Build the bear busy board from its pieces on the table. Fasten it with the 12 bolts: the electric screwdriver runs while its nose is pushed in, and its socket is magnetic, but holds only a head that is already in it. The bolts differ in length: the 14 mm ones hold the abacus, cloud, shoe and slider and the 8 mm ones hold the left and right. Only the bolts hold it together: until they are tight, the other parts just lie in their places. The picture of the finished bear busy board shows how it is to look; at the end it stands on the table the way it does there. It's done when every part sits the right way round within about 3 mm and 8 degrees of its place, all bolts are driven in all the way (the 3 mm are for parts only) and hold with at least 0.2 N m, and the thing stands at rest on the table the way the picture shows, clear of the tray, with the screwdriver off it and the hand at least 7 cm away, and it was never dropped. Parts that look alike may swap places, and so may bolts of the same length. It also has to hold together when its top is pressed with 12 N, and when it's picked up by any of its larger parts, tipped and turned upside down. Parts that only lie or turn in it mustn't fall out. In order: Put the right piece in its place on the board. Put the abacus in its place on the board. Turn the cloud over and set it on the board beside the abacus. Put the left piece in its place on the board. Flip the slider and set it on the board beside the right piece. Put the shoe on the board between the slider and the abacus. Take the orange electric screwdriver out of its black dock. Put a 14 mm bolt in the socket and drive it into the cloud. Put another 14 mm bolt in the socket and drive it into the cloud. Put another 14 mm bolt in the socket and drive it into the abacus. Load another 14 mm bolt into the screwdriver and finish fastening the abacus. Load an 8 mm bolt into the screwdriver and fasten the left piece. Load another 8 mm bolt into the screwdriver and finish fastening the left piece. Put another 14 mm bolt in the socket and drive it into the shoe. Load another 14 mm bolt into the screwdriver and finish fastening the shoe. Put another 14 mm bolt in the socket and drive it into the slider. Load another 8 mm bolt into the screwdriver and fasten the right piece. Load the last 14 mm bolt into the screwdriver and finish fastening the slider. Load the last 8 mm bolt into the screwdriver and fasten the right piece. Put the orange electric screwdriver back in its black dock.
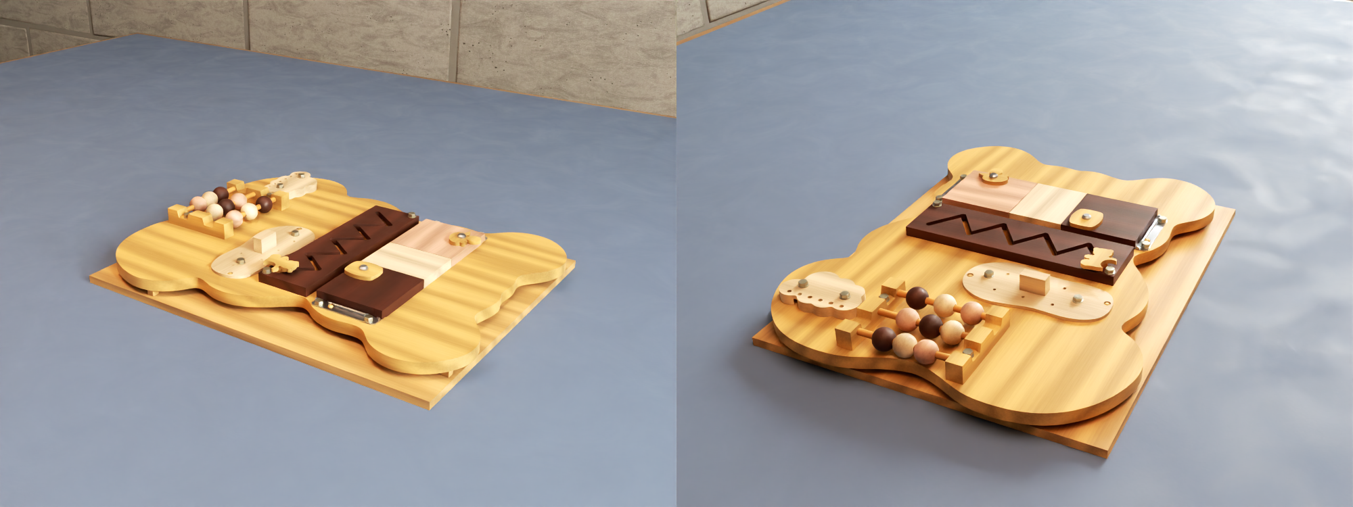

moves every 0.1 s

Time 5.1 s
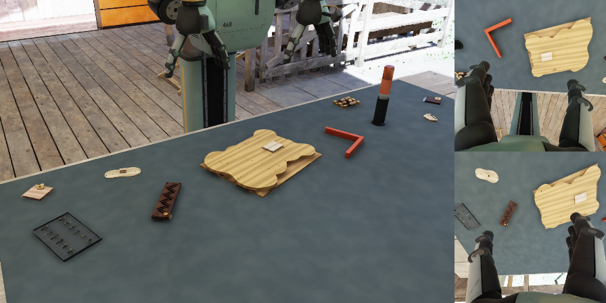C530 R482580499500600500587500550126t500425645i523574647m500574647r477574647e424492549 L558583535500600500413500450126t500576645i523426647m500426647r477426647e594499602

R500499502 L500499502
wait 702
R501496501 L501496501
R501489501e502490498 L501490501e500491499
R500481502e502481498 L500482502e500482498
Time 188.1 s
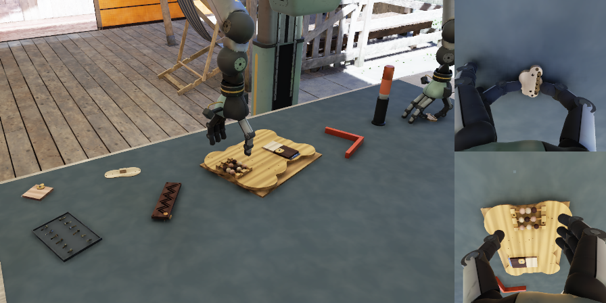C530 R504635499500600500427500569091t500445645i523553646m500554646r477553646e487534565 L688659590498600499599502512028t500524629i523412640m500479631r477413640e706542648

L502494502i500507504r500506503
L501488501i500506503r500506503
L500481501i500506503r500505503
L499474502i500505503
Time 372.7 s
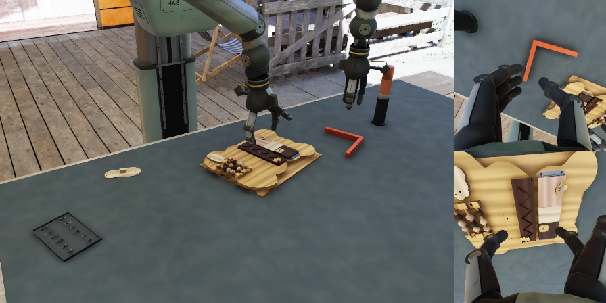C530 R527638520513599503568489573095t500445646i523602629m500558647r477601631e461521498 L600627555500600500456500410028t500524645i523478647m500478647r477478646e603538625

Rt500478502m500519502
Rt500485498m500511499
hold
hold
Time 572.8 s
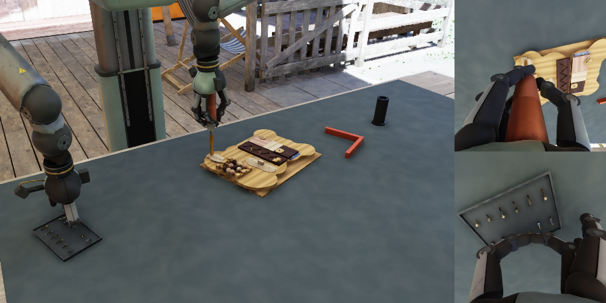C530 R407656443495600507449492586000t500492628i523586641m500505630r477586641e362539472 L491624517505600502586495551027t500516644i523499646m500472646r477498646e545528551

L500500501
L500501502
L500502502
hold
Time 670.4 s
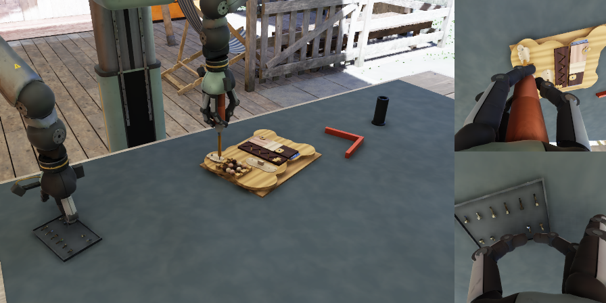C530 R404656447498600503439497579008t500486629i523598633m500512631r477603629e357534472 L497622512506600503585494552027t500515644i523500646m500471647r477498646e545518549

L500502502
L501502501
L500501501
L500501502
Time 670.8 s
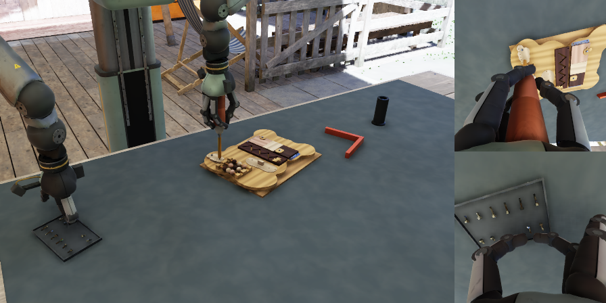C530 R404656447498600503439497579008t500486629i523598633m500512631r477603629e357533472 L497623512506600503586494551027t500515644i523500646m500471647r477498646e545518549

L500502502
hold
L501502501
L501502501
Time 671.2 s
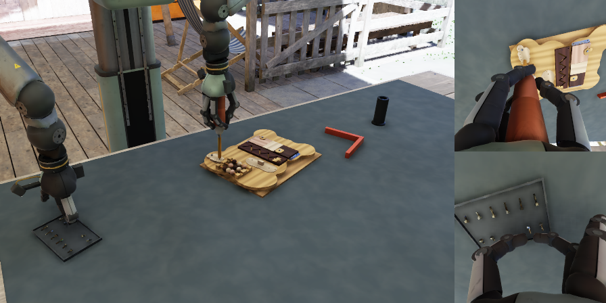C530 R404656447498600503439497579008t500486629i523598633m500512631r477603629e357534472 L497624512506600503586494551027t500515644i523500646m500471647r477498646e545519549

L500503502
hold
hold
hold
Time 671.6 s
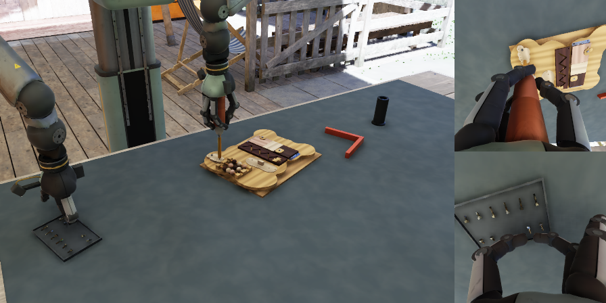C530 R404656447498600503439497579008t500486629i523598633m500512631r477603629e357534472 L497624512506600503586494551027t500515644i523500646m500471647r477499646e545519549

hold
hold
hold
Lt500482492e503528508
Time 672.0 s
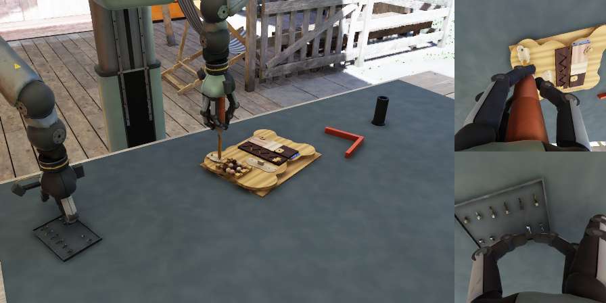C530 R404656447498600503439497579008t500486629i523598633m500512631r477603629e357534472 L497624512506600502586494551027t500515644i523500646m500471647r477499646e545519549

hold
R501499501 L501503502
R500504500500499501500
R499510500500497501500
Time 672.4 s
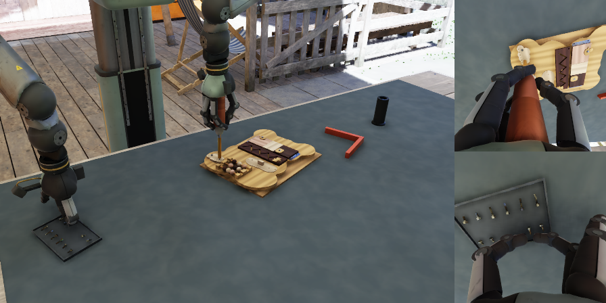C530 R404658447497600503438496579008t500486629i523598633m500512631r477603629e358534471 L497624512506600502586494551027t500515644i523500646m500471647r477499646e546526551

R499511500 L501503502
R500510501
R501509502
R500508502
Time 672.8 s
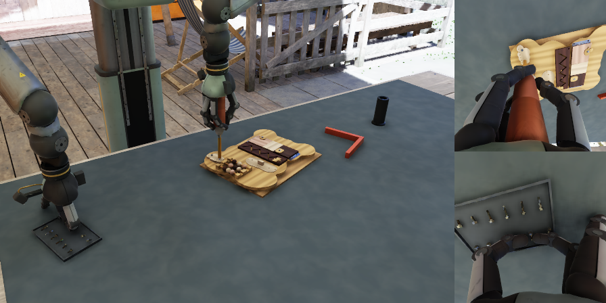C530 R404661446497600502437497578006t500488627i523598633m500512629r477603629e360536472 L497624512506600502586494551027t500515644i523500646m500471647r477499646e546526552

Rt500498503 L500503501
Rt500499502m500500501r500500501
Rt500501501i500502498m500497499r500496503 L500503501
R499506503i500498502m500495499r500494505 L500503501
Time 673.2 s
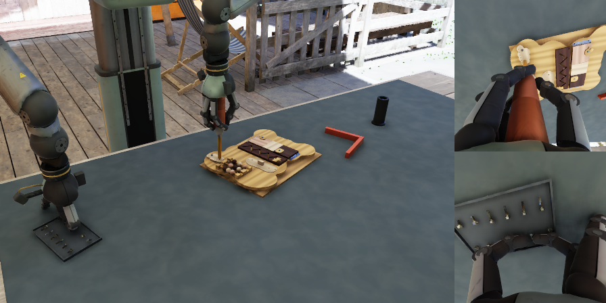C530 R404661446498600502437497578004t500489625i523598633m500511628r477600631e360537472 L497625512506600502586494551027t500515644i523500646m500471647r477499646e546526551

Rt500501501i500495504r500491507
Ri500494505r500493505
Rt500501502i500493505r500494505
Rm500499501r500494504 L500503501
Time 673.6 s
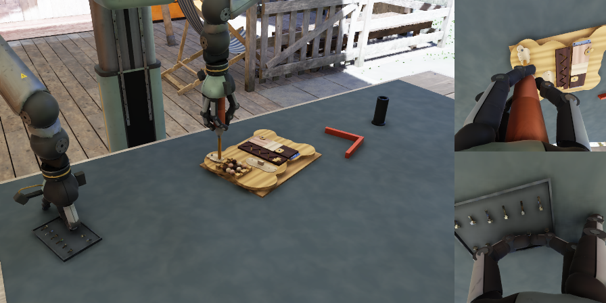C530 R404661446497600503437495578000t500490625i523594636m500507627r477595636e361537471 L497625512506600502586494551027t500515644i523500646m500471647r477499646e546526551

Rt500501502i500494504
Rm500498500r500494504
R500506502t500501502r500493504
L501503502
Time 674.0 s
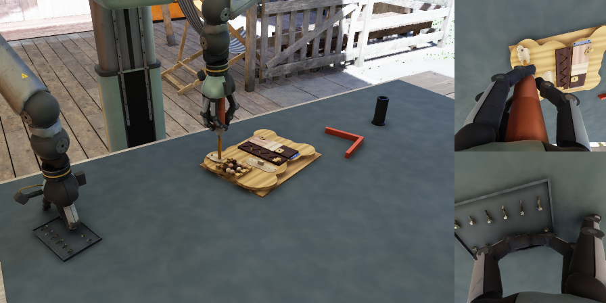C530 R404661446496600503437495578000t500491625i523593637m500507627r477594636e361537471 L497625512506600502586494551027t500515644i523500646m500471647r477499646e545526551

hold
Rr500493504 L500503501
L500503501
Rm500498500
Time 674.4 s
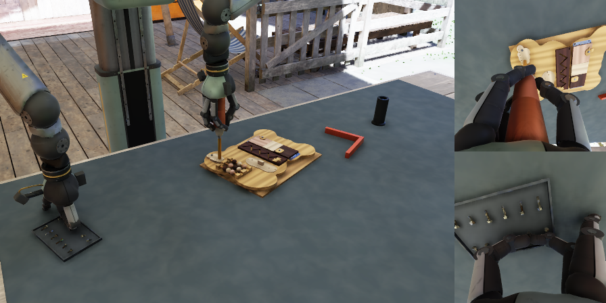C530 R404661446496600504437495578000t500491625i523593637m500507628r477593636e361537471 L497625512506600502586494551027t500515644i523500646m500471647r477499646e546526551

Re488520510
Rr500493504 L500503501
Rt500501502i500496503 L500503501
R500505501
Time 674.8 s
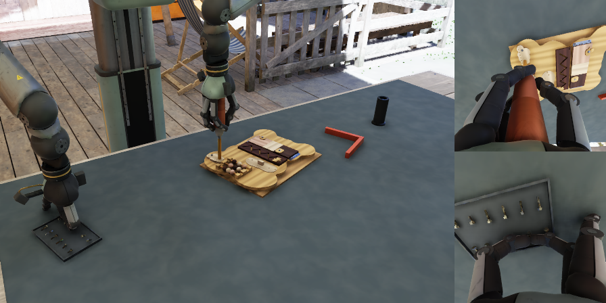C530 R404661446496600504437495578000t500491626i523593637m500507628r477592637e358541473 L497625512506600502585494551027t500515644i523500646m500471647r477499646e546527551

R500502501t500501501r500493504
R499499501m500497499
R499495501t500502501 L500503502
R500489500t500502500
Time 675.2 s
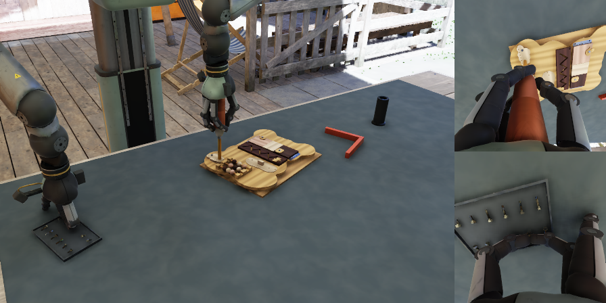C530 R404660446497600503437495578000t500491627i523589640m500506629r477587639e357540474 L497625512506600503586494551027t500515644i523500646m500471647r477499646e546527551

R500485500t500503500m500497499r500495503
R500487501t500503499m500496498r500496503
R500493501r500496502 L501503502
Rm500495498r500496503
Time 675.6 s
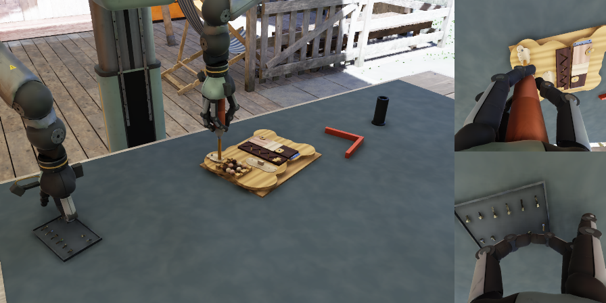C530 R403656446497600503437496578000t500492627i523588641m500507629r477583642e355538474 L497625512506600503585494552027t500515644i523499646m500471647r477499646e546527551

Rr500495503
hold
Rr500496502 L500504502
Rt500503498
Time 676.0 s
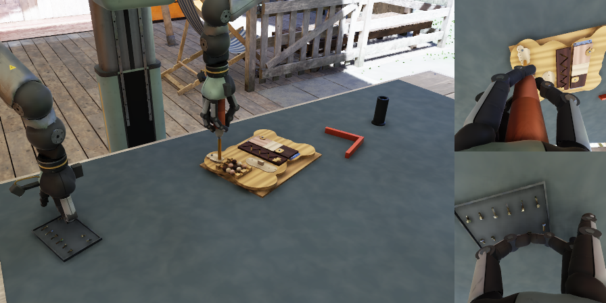C530 R403656446497600503437496578000t500492628i523588641m500506629r477578645e354538474 L497626512506600503585494552027t500515644i523500646m500471647r477499646e546527551

L501503502
hold
hold
hold
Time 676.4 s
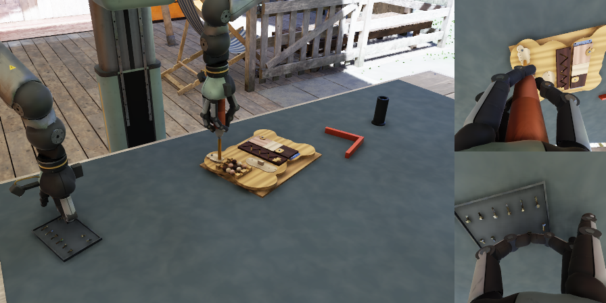C530 R403656446497600503437496578000t500492628i523588641m500506629r477578645e354538474 L497626512506600503586494551027t500515644i523500646m500471647r477499646e546527551

hold
hold
hold
hold
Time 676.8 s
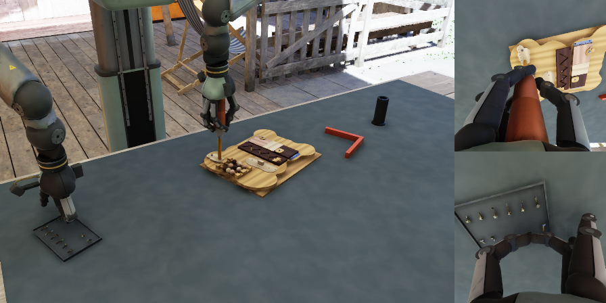C530 R403656446497600503437496578000t500492628i523588641m500506629r477578645e355538474 L497626512506600503586494551027t500515644i523500646m500471647r477499646e546527551

hold
hold
hold
hold
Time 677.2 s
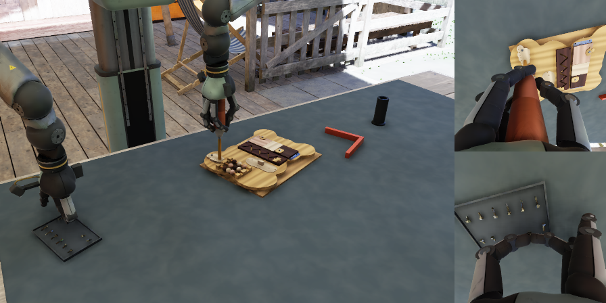C530 R403656446497600503437496578000t500492628i523588641m500506629r477578645e355538474 L497626512506600503586494551027t500515644i523500646m500471647r477499646e546527551

hold
hold
hold
hold
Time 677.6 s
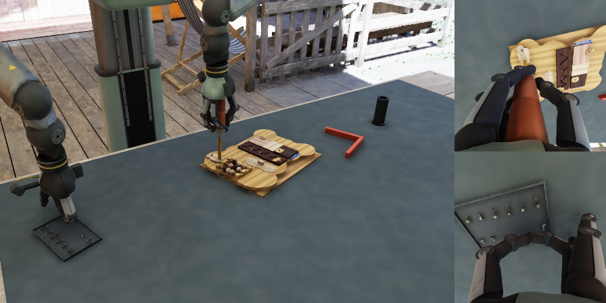C530 R403656446497600503437496578000t500492628i523588641m500506629r477578645e355538474 L497626512506600503586494551027t500515644i523500646m500471647r477499646e546527551

hold
Rt500504498
Rm500496498
hold
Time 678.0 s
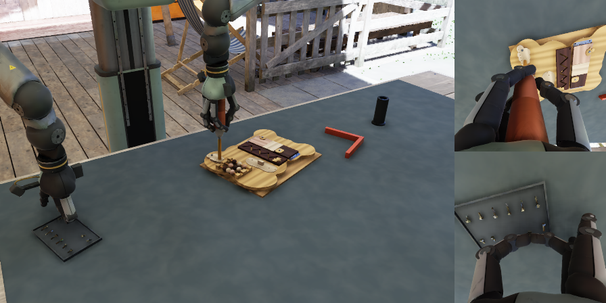C530 R403656446497600503437496578000t500492628i523588641m500507630r477578645e355538474 L497626512506600503586494551027t500515644i523500646m500471647r477499646e546527551

hold
hold
hold
hold
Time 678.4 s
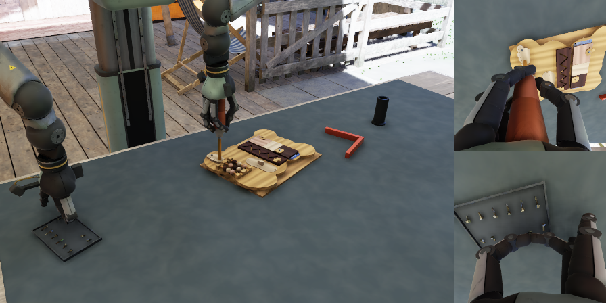C530 R403656446497600503437496578000t500492628i523588641m500507630r477578645e355538474 L497626512506600503586494551027t500515644i523500646m500471647r477499646e546527551

hold
hold
hold
hold
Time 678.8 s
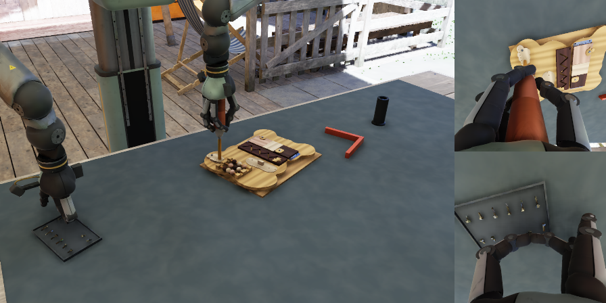C530 R403656446497600503437496578000t500492628i523588641m500507630r477578645e355538474 L497626512506600503586494551027t500515644i523500646m500471647r477499646e546527551

hold
hold
hold
hold
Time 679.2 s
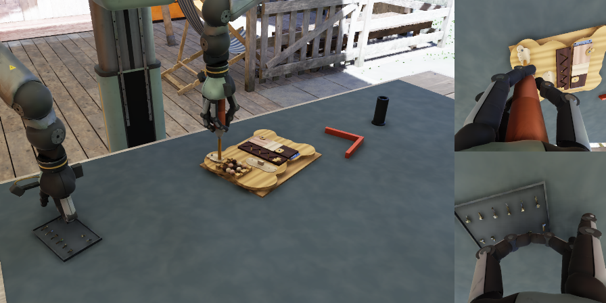C530 R403656446497600503437496578000t500492628i523588641m500507630r477578645e355538474 L497626512506600503586494551027t500515644i523500646m500471647r477499646e546527552

hold
hold
hold
hold
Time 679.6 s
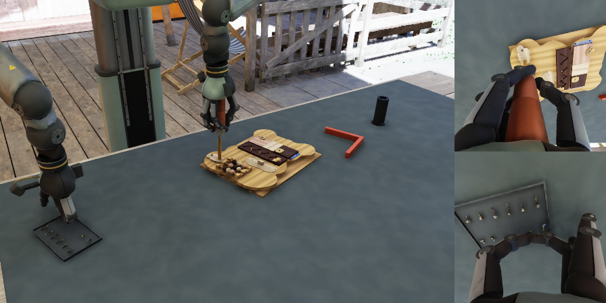C530 R403656446497600503437496578000t500492628i523588641m500507630r477578645e355538474 L497626512506600503586494551027t500515644i523500646m500471647r477499646e546527552

hold
Rt500504497
hold
Rm500496498
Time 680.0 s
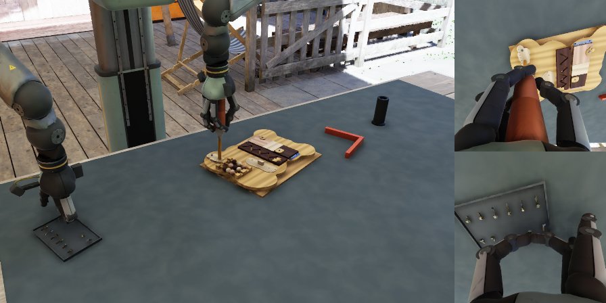C530 R403656446497600503437496578000t500492628i523588641m500507630r477578645e355538474 L497626512506600503586494551027t500515644i523500646m500471647r477499646e546527552

hold
hold
hold
hold
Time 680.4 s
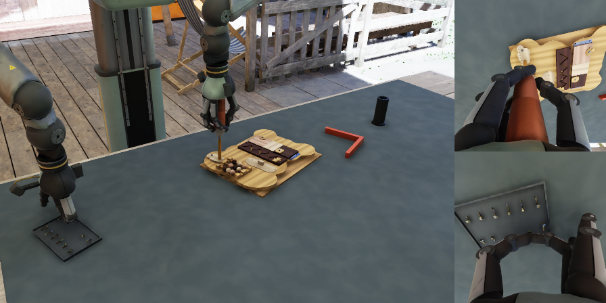C530 R403656446497600503437496578000t500492628i523588641m500507630r477578645e355538474 L497626512506600503586494551027t500515644i523500646m500471647r477499646e546527552

hold
hold
hold
hold
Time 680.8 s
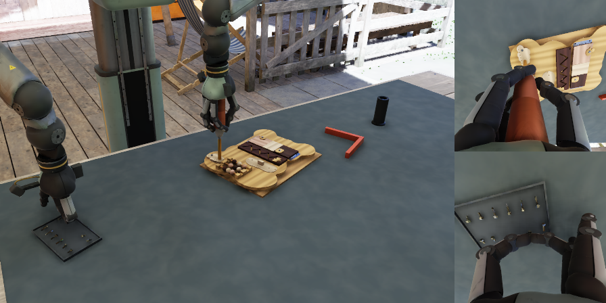C530 R403656446497600503437496578000t500492628i523588641m500507630r477578645e355538474 L497626512506600503586494551027t500515644i523500646m500471647r477499646e546527552

hold
hold
hold
hold
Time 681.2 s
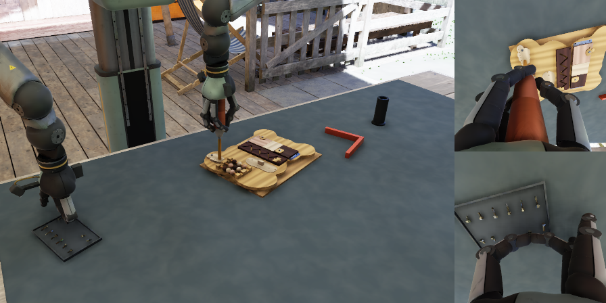C530 R403656446497600503437496578000t500492628i523588641m500507630r477578645e355538474 L497626512506600503586494551027t500515644i523500646m500471647r477499646e546527552

hold
hold
hold
hold
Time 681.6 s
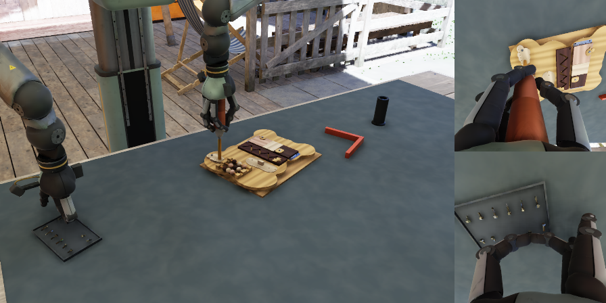C530 R403656446497600503437496578000t500492628i523588641m500507630r477578645e355538474 L497626512506600503586494551027t500515644i523500646m500471647r477499646e546527552

Rm500496499
hold
hold
hold
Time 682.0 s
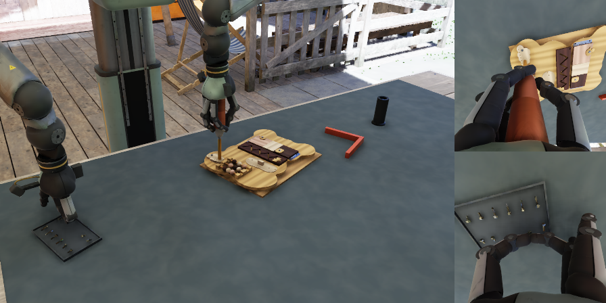C530 R403656446497600503437496578000t500492628i523588641m500507630r477578645e355538474 L497626512506600503586494551027t500515644i523500646m500471647r477499646e546527552

hold
hold
hold
hold
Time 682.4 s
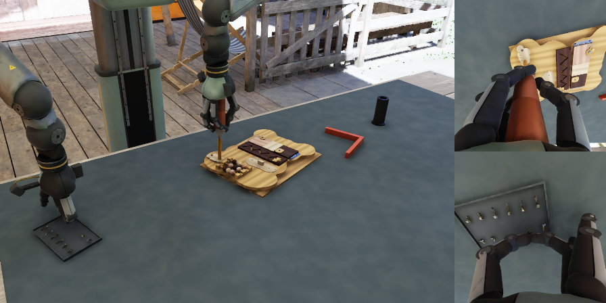C530 R403656446497600503437496578000t500492628i523588641m500507630r477578645e355538474 L497626512506600503586494551027t500515644i523500646m500471647r477499646e546527552

hold
hold
hold
hold
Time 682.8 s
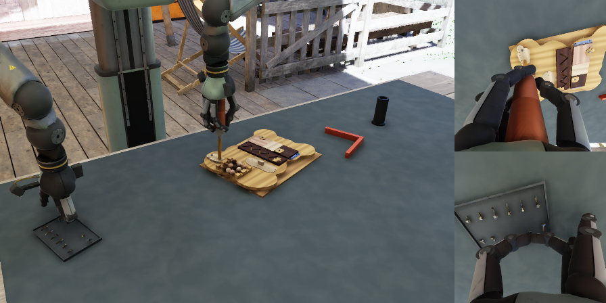C530 R403656446497600503437496578000t500492628i523588641m500507630r477578645e355538474 L497626512506600503586494551027t500515644i523500646m500471647r477499646e546527552

hold
hold
hold
hold
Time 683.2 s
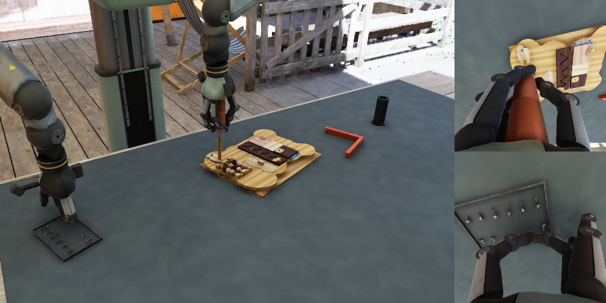C530 R403656446497600503437496578000t500492628i523588641m500507630r477578645e355538474 L497626512506600503586494551027t500515644i523500646m500471647r477499646e546527552

hold
Rm500497499
hold
hold
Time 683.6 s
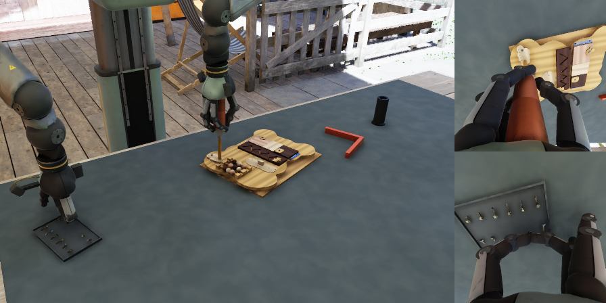C530 R403656446497600503437496578000t500492628i523588641m500507630r477578645e355538474 L497626512506600503586494551027t500515644i523500646m500471647r477499646e546527552

hold
R501497501
R501488501
R501479501500501499500
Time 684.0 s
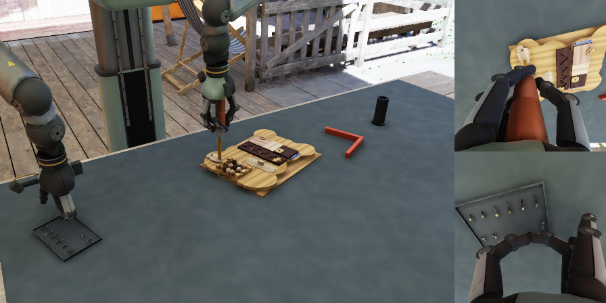C530 R403652446497600503437496578000t500492628i523588641m500507630r477578645e354537474 L497626512506600503586494551027t500515644i523500646m500471647r477499646e546527552

R502475501501506499500
R503477502502512498500 L500502502
R505482500502521497500 L500498502e498495497
R505488500504528496500 L500492501
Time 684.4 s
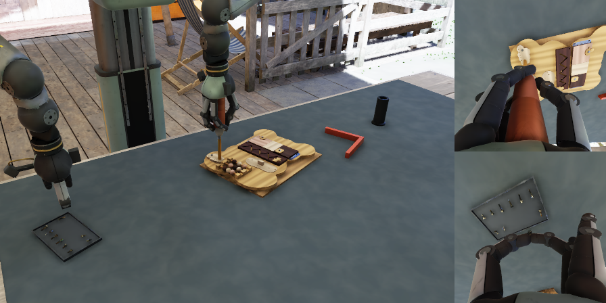C530 R405644446502600505458496591000t500492628i523588641m500507630r477578645e349533474 L497625512506600503586494551027t500515644i523500646m500471647r477499646e546526551

R504493500505532496500 L500486501e499482495
R504495499506535496500e495503503 L500478500e499471494
R504495499508536496500 L498468500e498462495
R504495499509536496500 L494463498499500501500e497458496
